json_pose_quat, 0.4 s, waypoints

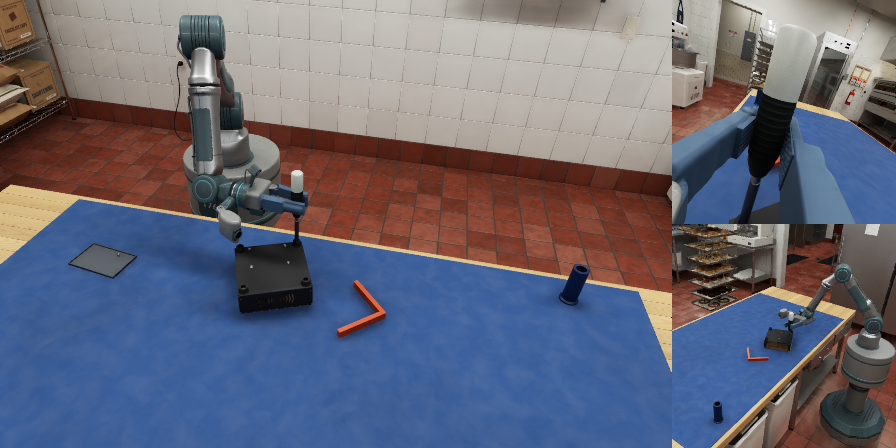R 480 403 204, 7 100 -1, 100 -7 0, 26. Base. Camera 1429 695 884, -79 -17 -59, -23 97 3
{"arm": {"position": [0.480, 0.403, 0.204], "rotation": [0.479, -0.520, -0.484, -0.516], "gripper": 0.026}, "base": [0.000, 0.000, 0.000]}

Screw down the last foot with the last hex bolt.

{"arm": {"position": [0.484, 0.382, 0.241], "rotation": [0.466, -0.533, -0.469, -0.528], "gripper": 0.000}}
